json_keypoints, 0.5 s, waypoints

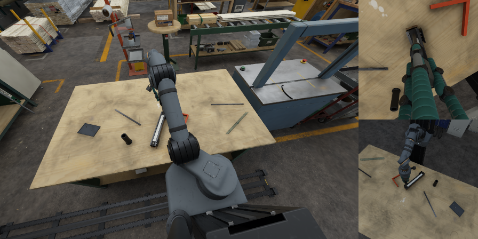R 641 175 219, -2 -1 -100, 5 -100 1, 31. Base. Camera 9 155 858, 55 -10 -83, -18 -98 0
{"arm": {"points": [642.4, 175.6, 339.5, 639.1, 199.9, 219.3, 641.9, 149.1, 219.7]}, "base": [0.0, 0.0, 0.000]}

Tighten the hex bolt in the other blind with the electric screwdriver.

{"arm": {"points": [643.3, 175.0, 334.1, 639.8, 184.3, 214.0, 640.9, 164.4, 214.1]}, "base": [0.0, 0.4, 0.000]}
